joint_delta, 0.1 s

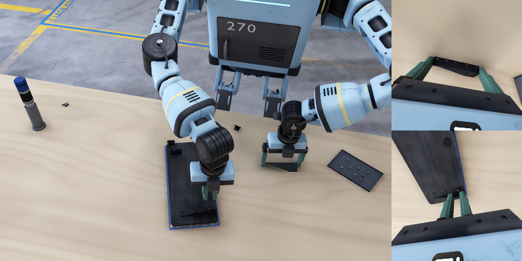R joints 100 3 -96 50 -96 78 30, 605 -45 86, 2 -2 -100, -30 95 -2, 15. L joints 106 32 -122 112 70 -60 100, 383 147 15, 0 -1 -100, -23 97 -1, 106. Torso joints 453. Base. Camera 1185 43 959, -67 -15 -72, -23 97 1

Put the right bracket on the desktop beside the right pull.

L500500500500500500500495 B500500500
